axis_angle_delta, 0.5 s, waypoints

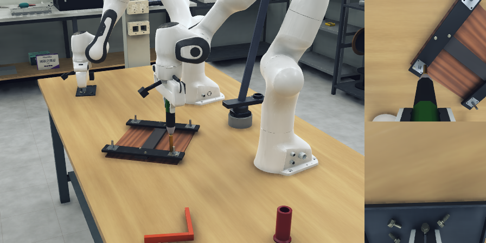R 512 -689 16, 0 0 -100, -29 -96 0, 3. L 378 180 201, 1 -1 -100, 0 -100 1, 30. Camera 909 1616 789, -34 -86 -39, -93 38 -1

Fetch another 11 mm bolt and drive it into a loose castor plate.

right position: -0.2 1.1 6.7; rotation: 0.24 -0.13 -0.96 6.3; gripper: 0.1
left position: 0.7 -2.6 5.8; rotation: 0.13 -0.99 0.06 0.2; gripper: 0.0
